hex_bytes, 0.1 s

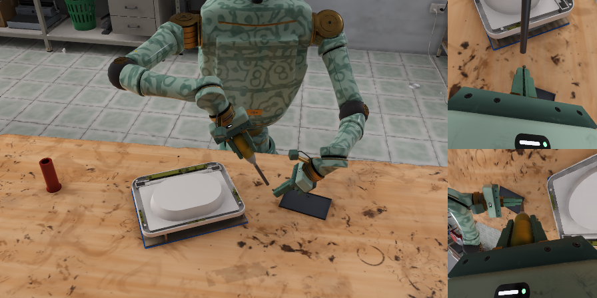R 65 725 955, 49 87 -6, -86 48 -15, 33. L 167 877 945, -69 72 10, 25 11 96, 2. Base. Camera 937, 0 60 80, 100 0 0

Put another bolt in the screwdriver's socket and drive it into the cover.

800800800800800800FFF8388077F381782F77DFFF800800800
